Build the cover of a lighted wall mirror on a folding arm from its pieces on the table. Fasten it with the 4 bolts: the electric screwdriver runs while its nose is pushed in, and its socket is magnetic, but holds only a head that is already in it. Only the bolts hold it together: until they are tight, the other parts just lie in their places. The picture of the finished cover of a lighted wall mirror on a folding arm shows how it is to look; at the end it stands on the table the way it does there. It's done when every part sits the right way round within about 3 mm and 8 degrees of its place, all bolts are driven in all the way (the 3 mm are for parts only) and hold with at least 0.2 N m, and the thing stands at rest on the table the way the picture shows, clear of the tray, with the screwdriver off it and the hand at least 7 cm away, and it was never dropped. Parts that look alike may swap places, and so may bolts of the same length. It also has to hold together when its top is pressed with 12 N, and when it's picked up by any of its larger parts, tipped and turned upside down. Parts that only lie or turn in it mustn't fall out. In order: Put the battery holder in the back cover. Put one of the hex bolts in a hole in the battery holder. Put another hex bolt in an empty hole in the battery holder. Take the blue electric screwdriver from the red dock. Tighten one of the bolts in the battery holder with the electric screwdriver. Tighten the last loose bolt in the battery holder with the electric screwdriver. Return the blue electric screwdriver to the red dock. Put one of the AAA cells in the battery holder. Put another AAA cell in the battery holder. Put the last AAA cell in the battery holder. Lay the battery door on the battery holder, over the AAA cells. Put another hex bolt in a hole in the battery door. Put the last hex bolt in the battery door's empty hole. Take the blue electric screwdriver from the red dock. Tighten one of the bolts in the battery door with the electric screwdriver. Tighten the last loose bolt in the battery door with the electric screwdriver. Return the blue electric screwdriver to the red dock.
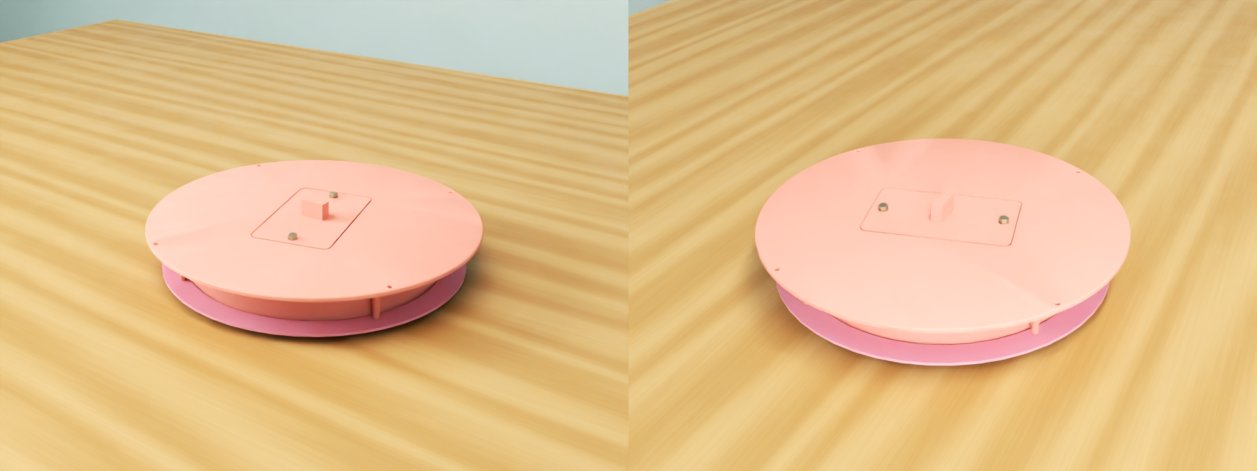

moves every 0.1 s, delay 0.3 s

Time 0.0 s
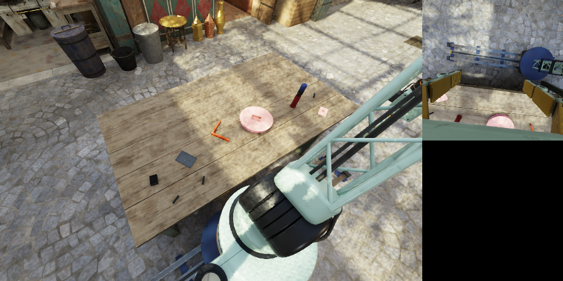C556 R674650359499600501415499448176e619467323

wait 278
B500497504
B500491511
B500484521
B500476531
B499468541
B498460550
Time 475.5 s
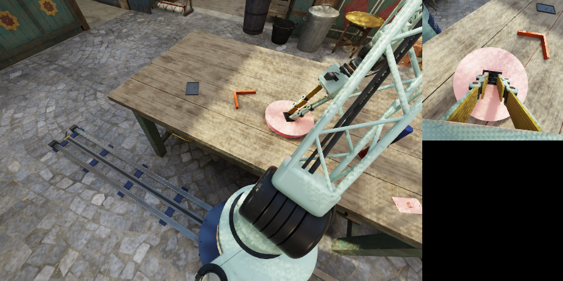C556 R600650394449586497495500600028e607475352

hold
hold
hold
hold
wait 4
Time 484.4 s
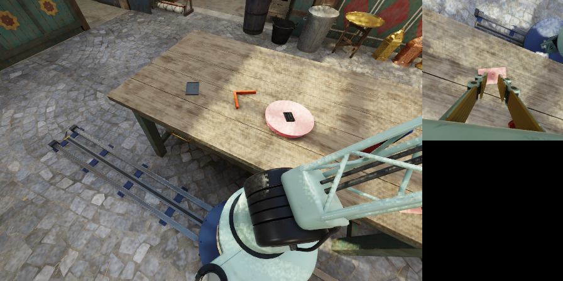C556 R686655288499600501404499528018e632465281

R500507500
hold
hold
R500500500
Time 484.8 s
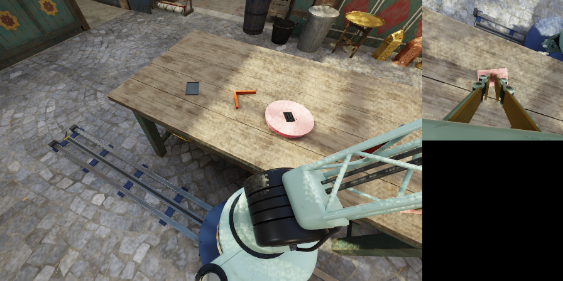C556 R686658287499600501404499529014e635468281

R500501500500500500486
hold
R500500500
hold
hold
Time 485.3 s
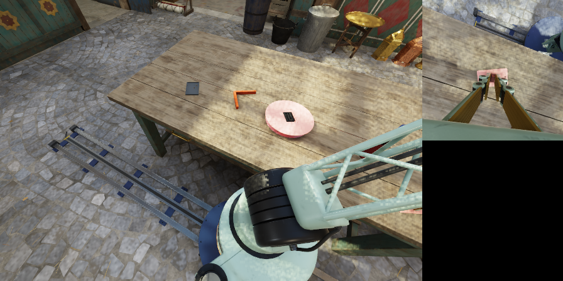C556 R686659288499600501404499529012e635468281

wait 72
R500499500
R500497500
R500493501
R500487502500499500500
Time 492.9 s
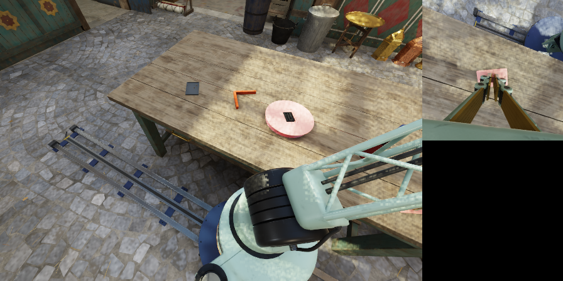C556 R686658288499600501404499529007e635468281

R499479502500498500500
R498470501500496500500
R498462502500494500500
R496456504500491501500
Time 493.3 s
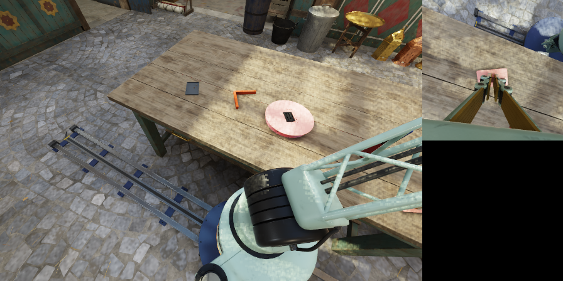C556 R685653288500600501404499527007e631464281

R494452506500490501500
R492450509500489501500
R489451513500488501500
R487453517500488502500
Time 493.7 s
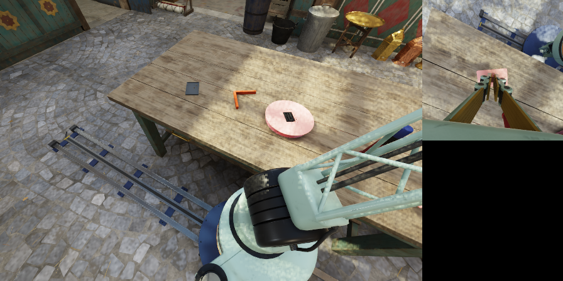C556 R684635289500600501401500516007e616455280

R484456520500488502500
R482460523500488502500
R479463526500488502500
R476466529500488502500
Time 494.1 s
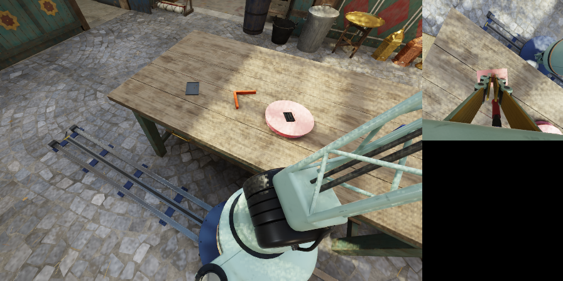C556 R679616296500600501400500499007e598446281

R473469531501487502500
R470473533501487501500
R469476535501488502500
R468480537501488502500
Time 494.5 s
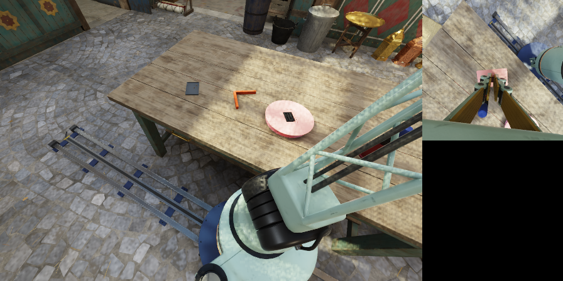C556 R669601307500600500402500481007e582441283

R469483538502488502500
R468487539502488502500
R467489540502488502500
R466492540502488503500
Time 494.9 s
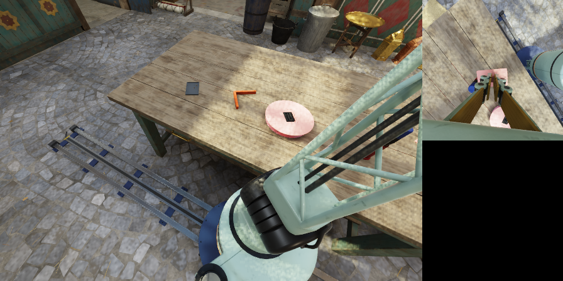C556 R655591323501600499407500463007e568438284

R465494540502488503500
R467498540502488502500
R467502541502488502500
R467505540502488503500
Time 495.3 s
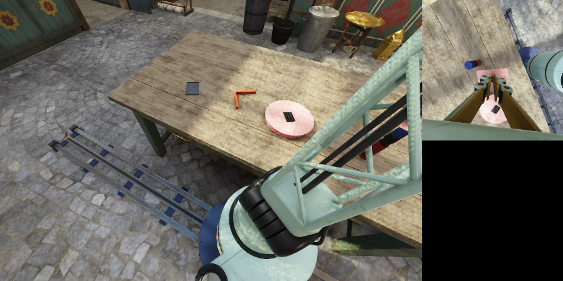C556 R643588337501600499414500449007e560436286

R467508540502488503500
R466511540502488502500
R466515539502488502500
R468518538503487502500
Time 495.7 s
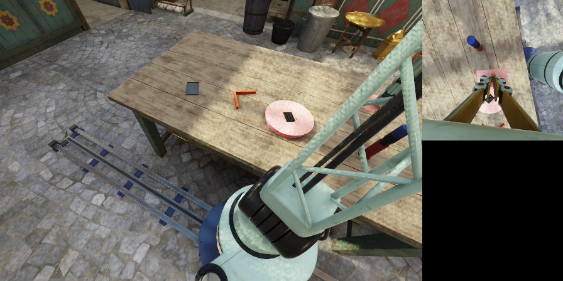C556 R629589354500600498424499435007e558437290

R470521536503487503500
R472523534503488502500
R473528533502488502500
R473532531502488502500
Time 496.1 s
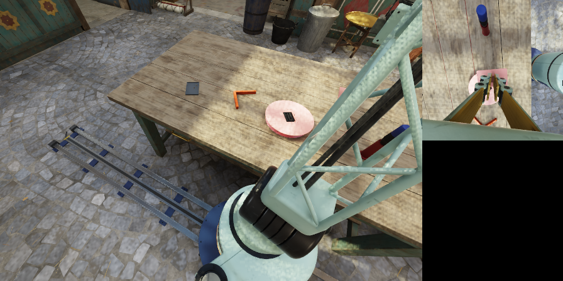C556 R616596369500600498437499422007e559438298

R475537529502488502500
R479540524502488501500
R483544520502488501500
R485547516502488501500
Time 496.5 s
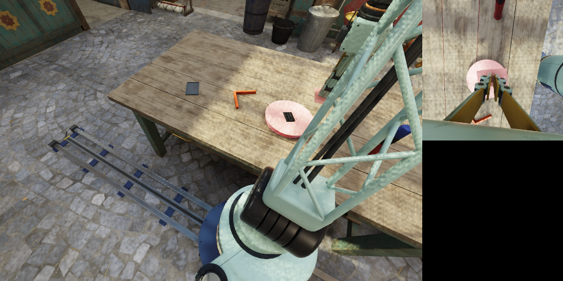C556 R605609382499600498451498413007e562441311

R487548513502488501500
R490548511502488501500
R493546508502490501500
R495541505502491501500
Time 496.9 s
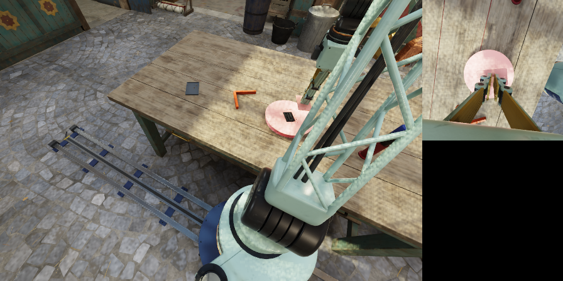C556 R599627389499600498467498406007e567448328

R497531503502493500500
R498521502501495500500
R499513501
R499506500500499500500
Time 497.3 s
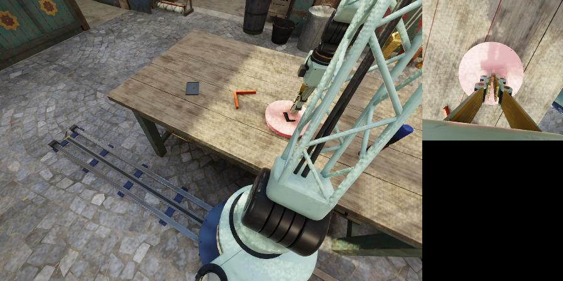C556 R597644391498600499480499402007e572455342

hold
hold
hold
hold
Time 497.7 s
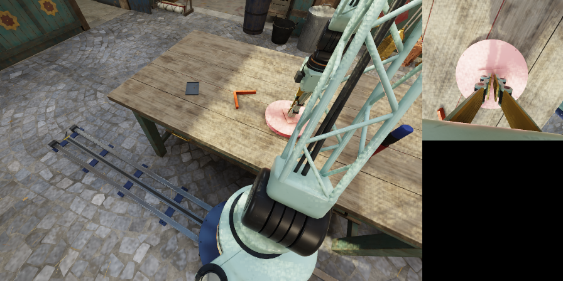C556 R596647392498600499482499402007e574457345

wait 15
R500501500
R500503501500500499500
R500505501
R500504501
R500503500
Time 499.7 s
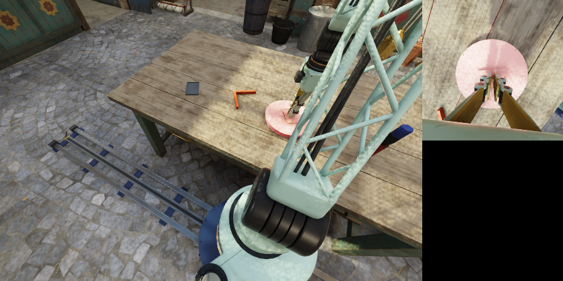C556 R596648392498600499482499402007e574457345

R500502500
R501502499
hold
R501500501
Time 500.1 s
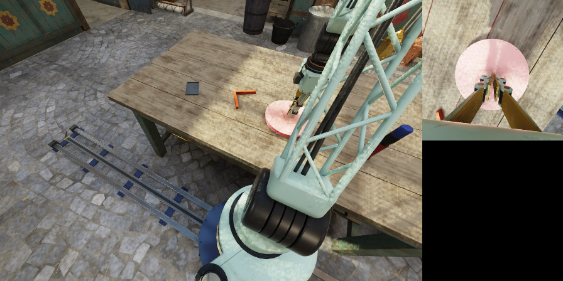C556 R596649392499600499482499402007e574458347

R502501502
R501501502
R500501502
R499501502
